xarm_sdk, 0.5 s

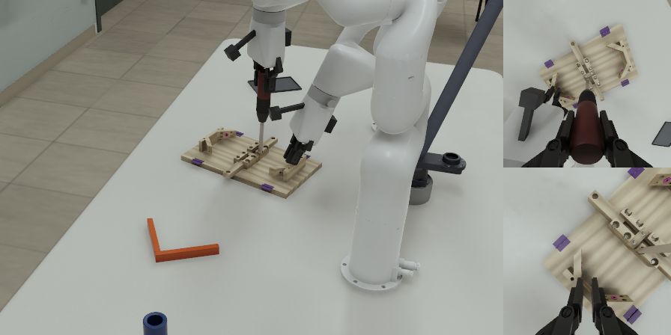R 285 17 74, 34 17 -93, 45 -89 0, 12. L 377 -34 233, 1 -1 -100, 69 -72 1, 34. Camera 65 1464 896, 19 -84 -51, -97 -24 4
right.set_servo_cartesian([284.6, 17.1, 74.0, -179.9, -22.3, 26.6])
right.set_gripper_position(112)
left.set_servo_cartesian([377.1, -34.3, 233.1, 179.2, -0.2, 43.9])
left.set_gripper_position(323)

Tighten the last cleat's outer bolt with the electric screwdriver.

right.set_servo_cartesian([284.3, 14.8, 69.2, -180.2, -22.3, 26.5])
right.set_gripper_position(105)
left.set_servo_cartesian([376.0, -34.3, 235.4, 179.9, 0.2, 43.8])
left.set_gripper_position(0)
